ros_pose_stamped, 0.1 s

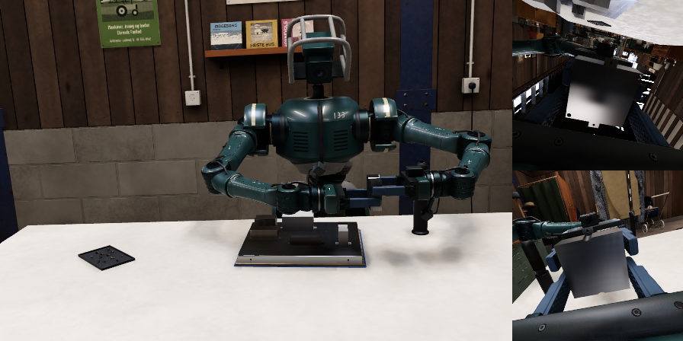R 551 108 920, 0 100 -1, 100 0 1, 74. L 551 113 949, 0 -100 0, 100 0 0, 86. Base. Camera 1829 -71 1279, -97 -8 -21, -7 100 -5
right_pose: {position: {x: 0.5514, y: 0.1082, z: 0.9200}, orientation: {x: -0.500, y: -0.503, z: -0.500, w: 0.497}}
right_gripper: {position: 0.0738}
left_pose: {position: {x: 0.5505, y: 0.1125, z: 0.9487}, orientation: {x: 0.499, y: 0.499, z: -0.499, w: 0.503}}
left_gripper: {position: 0.0858}
base: {forward: 0.0000, left: 0.0000, turn_left: 0.000}

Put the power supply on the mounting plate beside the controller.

right_pose: {position: {x: 0.5511, y: 0.1083, z: 0.9217}, orientation: {x: -0.498, y: -0.503, z: -0.501, w: 0.498}}
right_gripper: {position: 0.0611}
left_pose: {position: {x: 0.5502, y: 0.1206, z: 0.9477}, orientation: {x: 0.499, y: 0.499, z: -0.499, w: 0.503}}
base: {forward: -0.0001, left: -0.0002, turn_left: 0.000}
